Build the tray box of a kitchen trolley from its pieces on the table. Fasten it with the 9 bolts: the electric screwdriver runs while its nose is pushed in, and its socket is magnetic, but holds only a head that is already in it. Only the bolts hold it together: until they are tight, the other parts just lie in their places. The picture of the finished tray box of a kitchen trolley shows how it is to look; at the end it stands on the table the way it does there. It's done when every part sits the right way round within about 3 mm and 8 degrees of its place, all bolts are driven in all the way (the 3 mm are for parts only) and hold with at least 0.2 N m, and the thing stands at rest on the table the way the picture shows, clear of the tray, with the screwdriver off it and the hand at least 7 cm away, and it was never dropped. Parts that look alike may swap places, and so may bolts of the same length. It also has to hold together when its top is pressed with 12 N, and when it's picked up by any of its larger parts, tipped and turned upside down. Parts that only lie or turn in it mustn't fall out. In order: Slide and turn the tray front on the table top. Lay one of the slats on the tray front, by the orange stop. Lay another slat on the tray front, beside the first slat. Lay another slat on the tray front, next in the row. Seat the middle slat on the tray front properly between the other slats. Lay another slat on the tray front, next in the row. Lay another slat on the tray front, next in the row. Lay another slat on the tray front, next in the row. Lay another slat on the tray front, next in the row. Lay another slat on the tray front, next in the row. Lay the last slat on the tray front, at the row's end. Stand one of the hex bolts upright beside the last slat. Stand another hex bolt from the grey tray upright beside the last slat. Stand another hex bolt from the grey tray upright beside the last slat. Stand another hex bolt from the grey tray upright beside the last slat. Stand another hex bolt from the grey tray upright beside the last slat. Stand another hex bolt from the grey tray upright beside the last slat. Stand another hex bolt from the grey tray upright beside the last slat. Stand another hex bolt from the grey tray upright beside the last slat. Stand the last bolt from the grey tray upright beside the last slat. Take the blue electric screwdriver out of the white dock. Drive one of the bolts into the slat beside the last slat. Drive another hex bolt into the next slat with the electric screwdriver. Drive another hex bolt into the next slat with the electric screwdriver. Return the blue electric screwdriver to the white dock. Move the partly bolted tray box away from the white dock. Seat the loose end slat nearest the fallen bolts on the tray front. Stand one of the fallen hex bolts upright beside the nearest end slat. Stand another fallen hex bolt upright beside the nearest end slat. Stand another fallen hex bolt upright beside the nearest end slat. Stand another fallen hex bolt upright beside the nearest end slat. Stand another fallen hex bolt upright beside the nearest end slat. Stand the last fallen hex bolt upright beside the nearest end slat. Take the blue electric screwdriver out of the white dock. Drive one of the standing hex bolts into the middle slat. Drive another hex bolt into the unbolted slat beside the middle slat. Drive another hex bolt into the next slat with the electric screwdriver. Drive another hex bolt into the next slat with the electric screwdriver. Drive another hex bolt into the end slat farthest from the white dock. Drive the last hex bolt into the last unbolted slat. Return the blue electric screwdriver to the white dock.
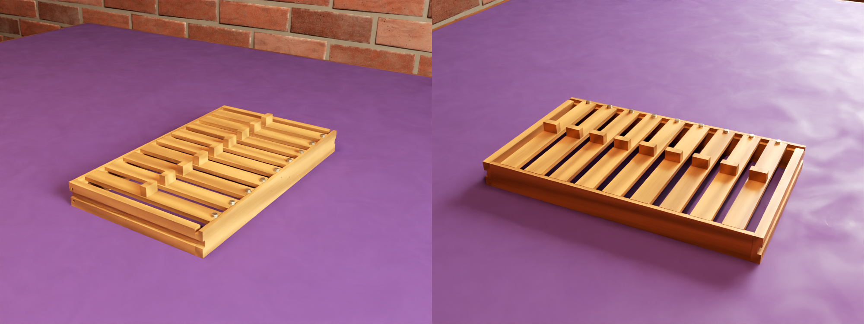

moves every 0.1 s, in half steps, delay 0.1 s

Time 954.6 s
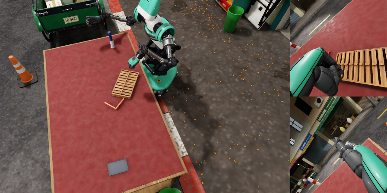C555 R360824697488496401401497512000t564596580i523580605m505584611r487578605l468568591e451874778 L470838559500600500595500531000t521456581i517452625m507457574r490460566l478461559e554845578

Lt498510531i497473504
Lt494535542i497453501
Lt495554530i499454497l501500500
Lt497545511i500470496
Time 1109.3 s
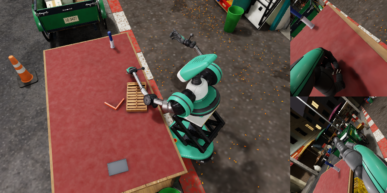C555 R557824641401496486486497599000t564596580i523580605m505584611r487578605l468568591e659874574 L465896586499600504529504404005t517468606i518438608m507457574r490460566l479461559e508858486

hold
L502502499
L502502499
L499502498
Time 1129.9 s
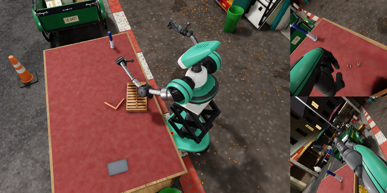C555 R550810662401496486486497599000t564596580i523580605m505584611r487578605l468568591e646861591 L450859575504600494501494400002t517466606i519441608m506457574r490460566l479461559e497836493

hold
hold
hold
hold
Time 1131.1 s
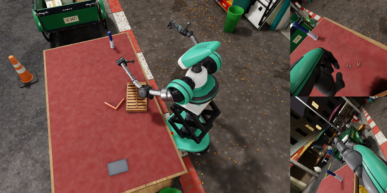C555 R550809661401496486486497599000t564596580i523580605m505584611r487578605l468568591e646861591 L451862576504600496505496400002t517466606i519441608m506457574r490460566l479461559e497837492

L521572529507470505500
L523576528507468505500
L519566526507472505500
L515550519505480504500
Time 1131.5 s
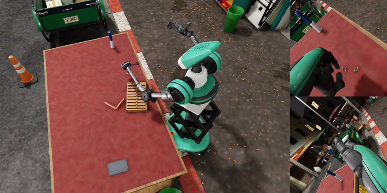C555 R550809661401496486486497599000t564596580i523580605m505584611r487578605l468568591e646861591 L455877582501600501527501404002t517466606i519441608m506457574r490460566l479461559e503848490

L510532513504488502500
hold
L503502501501498502500
hold
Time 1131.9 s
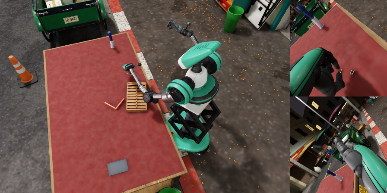C555 R550809661401496486486497599000t564596580i523580605m505584611r487578605l468568591e646861591 L457883585500600504534504406002t517466606i519441608m506457574r490460566l479461559e507852490

L499500498
hold
hold
hold
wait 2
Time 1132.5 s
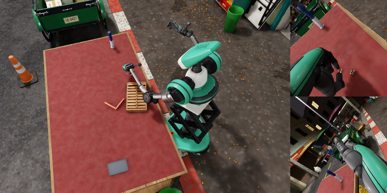C555 R550809661401496486486497599000t564596580i523580605m505584611r487578605l468568591e646861591 L457883584499600504534504406002t517466606i519441608m506457574r490460566l479461559e507853489

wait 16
L503502501t500502500i499498500
L506512503500502500500
L513526506500504500500
L521542509500508500500i500499500
L521546509500508500500
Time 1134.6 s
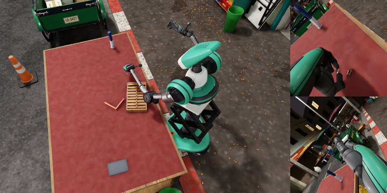C555 R550809661401496486486497599000t564596580i523580605m505584611r487578605l468568591e646861591 L459887585499600504532504405005t517468606i518439608m506457574r490460566l479461559e508853489

L515540505
L508528502500502500500e499502494
L505516501
L500508500e492494493
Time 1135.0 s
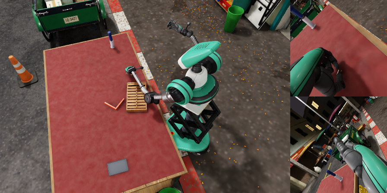C555 R550809661401496486486497599000t564596580i523580605m505584611r487578605l468568591e646861591 L462895587499600503529503404005t517468606i518439608m506457574r490460566l479461559e509855489

hold
hold
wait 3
L499500498
L499502498
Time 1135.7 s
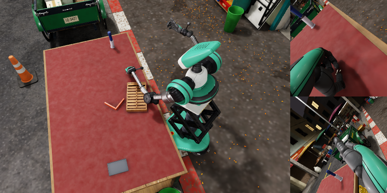C555 R550809661401496486486497599000t564596580i523580605m505584611r487578605l468568591e646861590 L462895587499600503529503404005t517468606i518439608m506457574r490460566l479461559e508854488

L500504500
hold
L500502500
L500502500
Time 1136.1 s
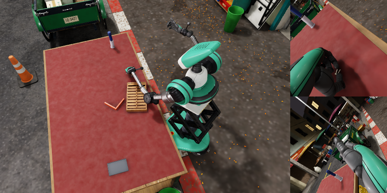C555 R550809661401496486486497599000t564596580i523580605m505584611r487578605l468568591e646861590 L462896587499600503529503404005t517468606i518439608m506457574r490460566l479461559e508855488

L500502500
hold
L502502499
hold
L500500500
Lt500500501
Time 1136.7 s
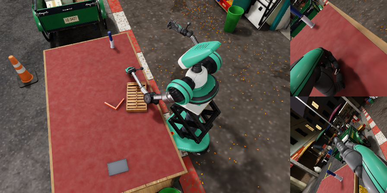C555 R550809661401496486486497599000t564596580i523580605m505584611r487578605l468568591e646861590 L462897587499600503529504404005t517468606i518439608m506457574r490460566l479461559e508855488

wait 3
L500500500
hold
Lt500495500i500505500
hold
Li500505500
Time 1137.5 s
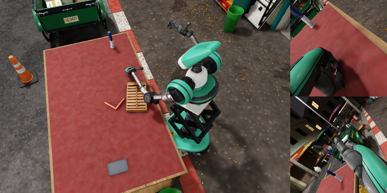C555 R550809661401496486486497599000t564596580i523580605m505584611r487578605l468568591e646861590 L462896587499600503529503404001t517465606i518441608m506457574r490460566l479461559e508855488

Li500505500
Li501505500
L500502500t500499500i501505500
Lt500498500
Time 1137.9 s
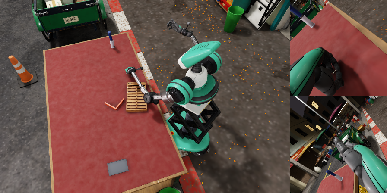C555 R550809661401496486486497599000t564596580i523580605m505584611r487578605l468568591e646861590 L462896587499600503529504404000t517462606i519446608m506457574r490460566l479461559e508855488

Lt500496500
Lt500501500
Lt500500499i500501499m500500499r500500499l500500499
Lm500500498r500500498
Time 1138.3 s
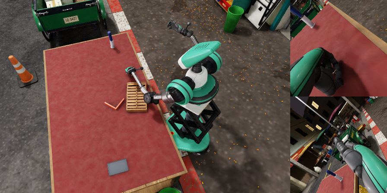C555 R550809661401496486486497599000t564596580i523580605m505584611r487578605l468568591e646861590 L462896587499600504529504404000t517461607i519448608m506457574r490460566l479461559e508855489

Li500502499l500500498
L501502497
Lm500500499r500500499
hold
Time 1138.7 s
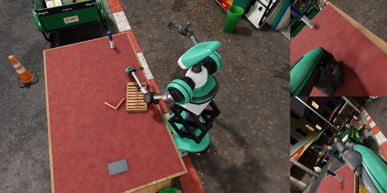C555 R550809661401496486486497599000t564596580i523580605m505584611r487578605l468568591e646861590 L462897587499600504529504404000t517462606i519448607m506457572r490460564l479460557e508855489

hold
hold
Li500501500
hold
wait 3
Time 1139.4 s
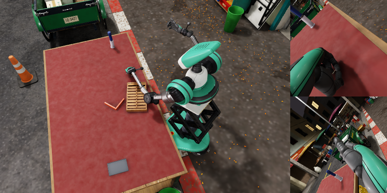C555 R550809661401496486486497599000t564596580i523580605m505584611r487578605l468568591e646861590 L462897587499600504529504404000t517462606i519448608m506457571r490460563l479461557e508855488

hold
Le510506506
L500502500
L500500500
L500498500
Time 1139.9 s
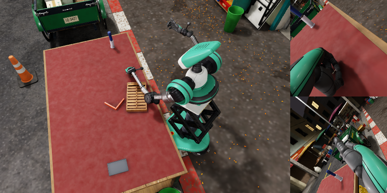C555 R550809661401496486486497599000t564596580i523580605m505584611r487578605l468568591e646861590 L462897587499600504529504404000t517462606i519449608m506457571r490460563l479461557e510855489

L500494500
L500490500
L500484500
L500476500
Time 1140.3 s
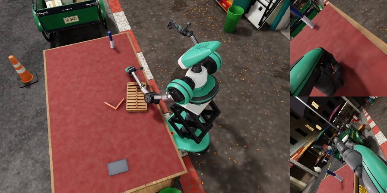C555 R550809661401496486486497599000t564596580i523580605m505584611r487578605l468568591e646861590 L462895587499600503529503404000t517462606i519449608m506457571r490460563l479461557e509855489

L500466500
L500450500
L500436500
L500430500
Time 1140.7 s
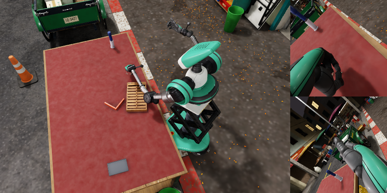C555 R550809661401496486486497599000t564596580i523580605m505584611r487578605l468568591e646861590 L462887587499600504529504404000t517462606i519449608m506457571r490460563l479461557e508854489

L500428500
L499442498
L499460498
L500480500
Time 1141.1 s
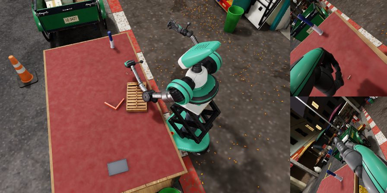C555 R550809661401496486486497599000t564596580i523580605m505584611r487578605l468568591e646861590 L462873587499600504529504404000t517462606i519449608m506457571r490460563l479461557e505850490

hold
hold
hold
Lt500499500
hold
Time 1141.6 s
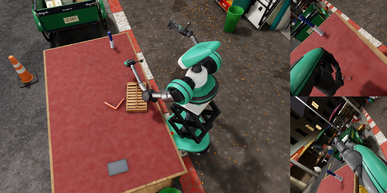C555 R550809661401496486486497599000t564596580i523580605m505584611r487578605l468568591e646861590 L462872587499600503529503404000t517462606i519449608m506457571r490460563l479461557e505849491

Li500502499
hold
hold
hold
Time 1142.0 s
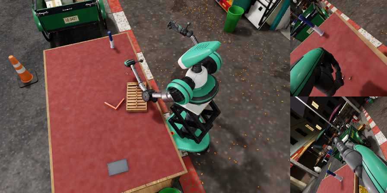C555 R550809661401496486486497599000t564596580i523580605m505584611r487578605l468568591e646861590 L462872587499600503529503404000t517462606i519449608m506457571r490460563l479461557e505849491

L501500497
L506500490500502500500
L513502479499506498500
L524506461496510498500
L532512444495514496500
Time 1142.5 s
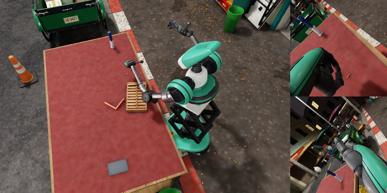C555 R550809661401496486486497599000t564596580i523580605m505584611r487578605l468568591e646861590 L464872583500600503526503404000t517462606i519449608m506457571r490460563l479461557e505851489

L541514430495518496500
L546516420494520497500
L550516418493522495500
L547518422493520495500
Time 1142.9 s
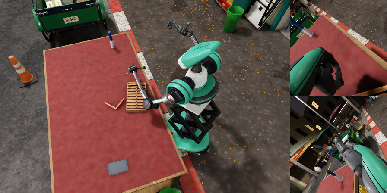C555 R550809661401496486486497599000t564596580i523580605m505584611r487578605l468568591e646861590 L473875568502600499513499401000t517462606i519449608m506457571r490460563l479461557e506857476

L538522434493518495500
L529524451494514497500
L518526471
L508526486
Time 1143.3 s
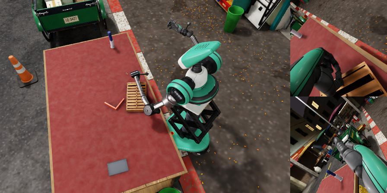C555 R550809661401496486486497599000t564596580i523580605m505584611r487578605l468568591e646861590 L481880555503600495502495400000t517462606i519449608m506457571r490460563l479461557e509861464

L501520495
L499512498499500498500
hold
hold
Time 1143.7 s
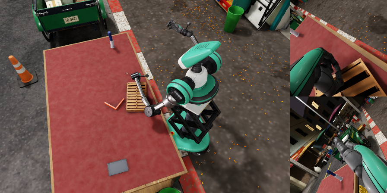C555 R550809661401496486486497599000t564596580i523580605m505584611r487578605l468568591e646861590 L481884554504600494502494400000t517462606i519449608m506457571r490460563l479461557e510862461

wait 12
L500502500
L500504500
L503508501
L503512501501502502500
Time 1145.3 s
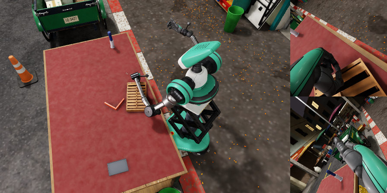C555 R550809661401496486486497599000t564596580i523580605m505584611r487578605l468568591e646861590 L481884554504600494502494400000t517462606i519449608m506457571r490460563l479461557e510862461

L501514502
L501510502
L501506502
hold
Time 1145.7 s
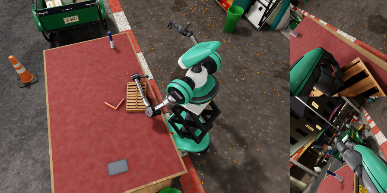C555 R550809661401496486486497599000t564596580i523580605m505584611r487578605l468568591e646861590 L481887555504600494501494400000t517462606i519449608m506457571r490460563l479461557e511863461

hold
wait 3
L500502500
L499504498
hold
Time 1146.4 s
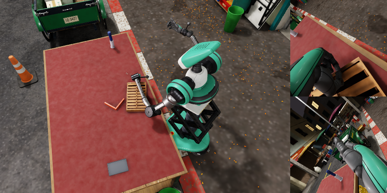C555 R550809661401496486486497599000t564596580i523580605m505584611r487578605l468568591e646861590 L481888555503600494501494400000t517462606i519449608m506457571r490460563l479461557e511863461

L499502498
L500502500
L500502500
hold
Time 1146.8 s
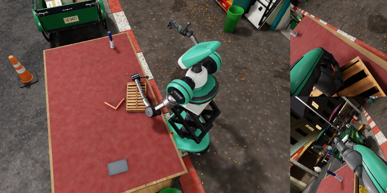C555 R550809661401496486486497599000t564596580i523580605m505584611r487578605l468568591e646861590 L481888555503600495501494400000t517462606i519449608m506457571r490460563l479461557e511863461

L500502500
hold
L501502497
L501502497
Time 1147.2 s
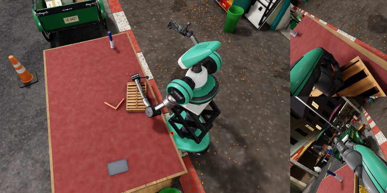C555 R550809661401496486486497599000t564596580i523580605m505584611r487578605l468568591e646861590 L481889555503600495501494400000t517462606i519449608m506457571r490460563l479461557e511863461

L500502500
hold
L500500500
hold
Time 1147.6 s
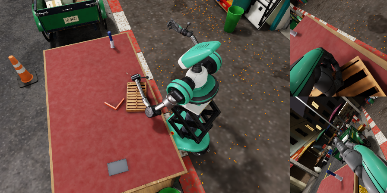C555 R550809661401496486486497599000t564596580i523580605m505584611r487578605l468568591e646861590 L481889555503600495501495400000t517462606i519449608m506457571r490460563l479461557e511863461

hold
hold
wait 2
Li500501499
Lt500499500
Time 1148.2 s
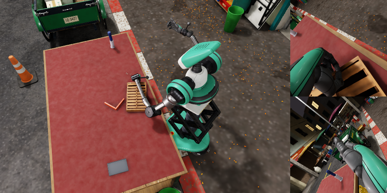C555 R550809661401496486486497599000t564596580i523580605m505584611r487578605l468568591e646861590 L481889555503600495501495400000t517462606i519449608m506457571r490460563l479461557e511863461

Lt500501500i500499500
hold
Lt500503500i500498500
Li499497500
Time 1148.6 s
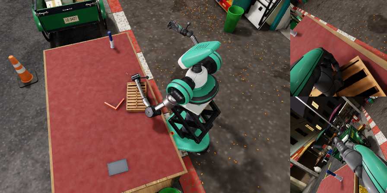C555 R550809661401496486486497599000t564596580i523580605m505584611r487578605l468568591e646861590 L481889555503600495501494400000t517463606i519449607m506457571r490460563l479461557e511863461

Lt500501500
Lt500498500i499498501
Lt500498500i500498501
hold
hold
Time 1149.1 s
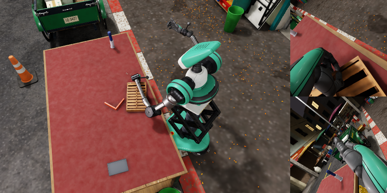C555 R550809661401496486486497599000t564596580i523580605m505584611r487578605l468568591e646861590 L481889555503600495501495400000t517463606i519446608m506457571r490460563l479461557e511863461

Li499499501
hold
hold
hold
L500498500
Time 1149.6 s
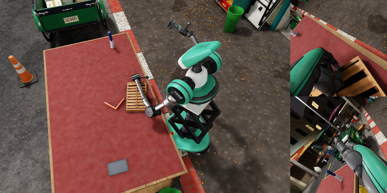C555 R550809661401496486486497599000t564596580i523580605m505584611r487578605l468568591e646861590 L481889555503600495501495400000t517463606i519445608m506457571r490460563l479461557e511863461

L500494500
L497486499
L493474500t500502500i499496499m500500501r500500501l500500501
L486452499t500503500m500500502r500500502
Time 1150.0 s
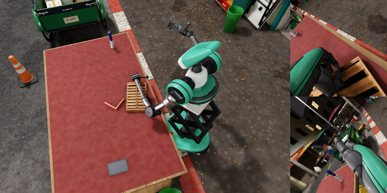C555 R550809661401496486486497599000t564596580i523580605m505584611r487578605l468568591e646861590 L481887554503600494501494400000t517463606i519445609m506457571r490460563l479461557e510862461

L478436499m500500502l500500502
L479440500m500500502
L485456502i500499500r500500501
L493476500
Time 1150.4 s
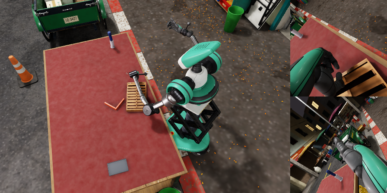C555 R550809661401496486486497599000t564596580i523580605m505584611r487578605l468568591e646861590 L477876554503600495501495400001t517465606i518441608m506457574r490460565l479461559e506859464

hold
L500500500
hold
hold
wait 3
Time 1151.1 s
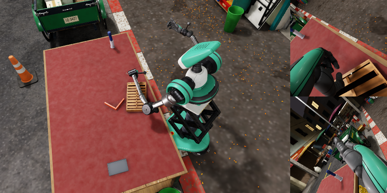C555 R550809661401496486486497599000t564596580i523580605m505584611r487578605l468568591e646861590 L476873555503600494501494400002t517466606i518440608m506457574r490460566l479461559e505858465

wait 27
L498500501500498500500
L496502505500494500500
L493504511502488499500
L487504517503484501500
L481506523503478501500
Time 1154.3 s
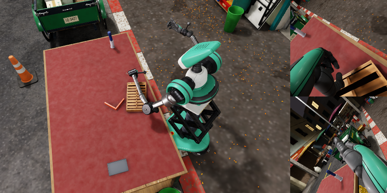C555 R550809661401496486486497599000t564596580i523580605m505584611r487578605l468568591e646861590 L475874556504600495505495400002t517466606i518440608m506457574r490460566l479461559e506858465

L479508528504472502500
L479510531502468503500
L477510532502468503500
L477510532504468502500
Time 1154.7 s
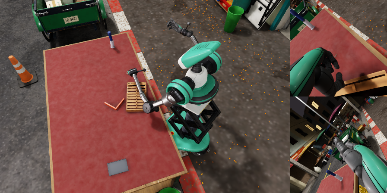C555 R550809661401496486486497599000t564596580i523580605m505584611r487578605l468568591e646861590 L471876562504600497525497403002t517466606i518440608m506457574r490460566l479461559e507859469

L477510532504468502500
L478510534504468502500
L477510532502466503500
L477510532503466505500
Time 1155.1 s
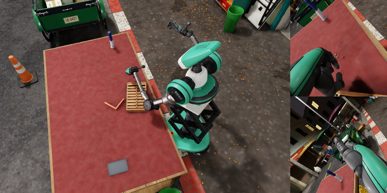C555 R550809661401496486486497599000t564596580i523580605m505584611r487578605l468568591e646861590 L465878569503600500547499412002t517466606i518440608m506457574r490460566l479461559e508859475

L477508532503468505500
L479510531502468503500
L479510531502468503500
L479510528500472504500
